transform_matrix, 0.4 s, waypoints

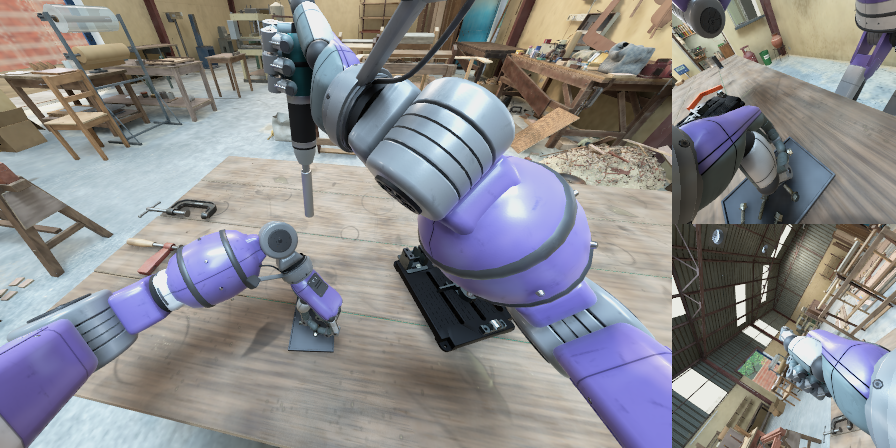R 442 162 504, 1 99 16, 99 -3 10, 0, tips 54 100 78, 22 35 61, 5 32 59, -11 29 56. L 375 89 23, -20 5 -98, 24 97 0, 0, tips 18 -40 106, 19 -55 107, 6 -45 63, -10 -43 55. Base. Head 10 42. Camera 182 15 515, 73 13 -67, 18 -98 0
right matrix: -0.107 0.994 0.009 0.442 -0.160 -0.027 0.987 0.162 0.981 0.105 0.162 0.504; gripper: 0.000; thumb: 0.054 0.100 0.078; index: 0.022 0.035 0.061; middle: 0.005 0.032 0.059; ring: -0.011 0.029 0.056
left matrix: -0.950 0.239 -0.202 0.375 0.233 0.971 0.053 0.089 0.209 0.003 -0.978 0.023; gripper: 0.000; thumb: 0.018 -0.040 0.106; index: 0.019 -0.055 0.107; middle: 0.006 -0.045 0.063; ring: -0.010 -0.043 0.055
base: 0.000 0.000 0.000
head: 0.178 0.734

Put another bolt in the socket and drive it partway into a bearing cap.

right matrix: -0.108 0.994 0.009 0.442 -0.155 -0.026 0.988 0.162 0.982 0.105 0.157 0.504; index: 0.022 0.038 0.060; middle: 0.005 0.036 0.056; ring: -0.011 0.032 0.053
left matrix: -0.950 0.238 -0.204 0.375 0.232 0.971 0.052 0.089 0.210 0.002 -0.978 0.025; thumb: 0.018 -0.043 0.105; index: 0.019 -0.052 0.105; ring: -0.010 -0.043 0.056
